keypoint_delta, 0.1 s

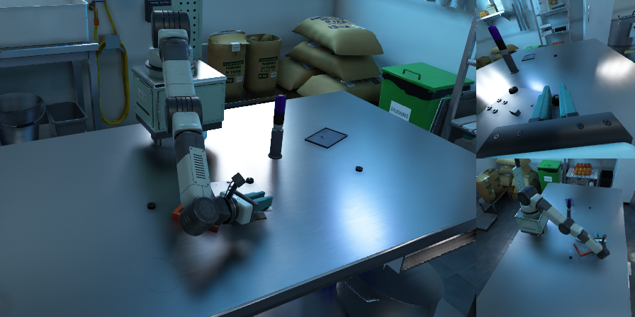R 106 687 1093, 72 18 67, 68 0 -73, 18. Camera 749, 3 46 89, 100 -6 0

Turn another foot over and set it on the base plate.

hold
